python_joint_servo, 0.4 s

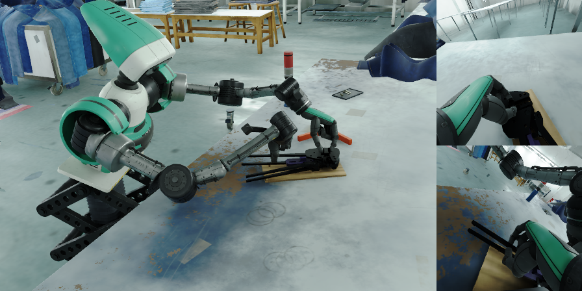R joints 84 13 -42 70 89 -92 -55, 589 25 29, -10 14 -98, -20 97 16, 0, tips 19 37 106, 19 57 107, 7 45 63, -10 43 56, -22 42 51. L joints 93 26 -59 79 45 -71 71, 748 62 59, 12 -41 -91, -95 -30 0, 7, tips 15 -31 124, 15 -62 125, 7 -45 63, -10 -43 56, -22 -41 51. Torso joints 81. Base. Camera 831 -1268 720, -28 86 -43, 96 27 -9
right.servo_j([1.458, 0.219, -0.736, 1.220, 1.559, -1.608, -0.954])
right.gripper.move(0.000)
right.move_thumb(0.019, 0.037, 0.106)
right.move_index(0.019, 0.057, 0.107)
right.move_middle(0.007, 0.045, 0.063)
right.move_ring(-0.010, 0.043, 0.056)
right.move_little(-0.022, 0.042, 0.051)
left.servo_j([1.626, 0.456, -1.032, 1.384, 0.789, -1.239, 1.247])
left.gripper.move(0.007)
left.move_thumb(0.015, -0.031, 0.124)
left.move_index(0.015, -0.062, 0.125)
left.move_middle(0.007, -0.045, 0.063)
left.move_ring(-0.010, -0.043, 0.056)
left.move_little(-0.022, -0.041, 0.051)
torso.move(0.081)
base.move(0.000, 0.000, 0.000)

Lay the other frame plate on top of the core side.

right.servo_j([1.448, 0.226, -0.739, 1.232, 1.551, -1.601, -0.961])
right.move_thumb(0.020, 0.047, 0.101)
right.move_index(0.021, 0.047, 0.102)
right.move_ring(-0.011, 0.043, 0.056)
right.move_little(-0.021, 0.042, 0.051)
left.servo_j([1.615, 0.463, -1.031, 1.401, 0.774, -1.222, 1.261])
left.gripper.move(0.000)
left.move_thumb(0.018, -0.047, 0.119)
left.move_index(0.018, -0.046, 0.119)
left.move_ring(-0.011, -0.042, 0.056)
left.move_little(-0.021, -0.042, 0.052)
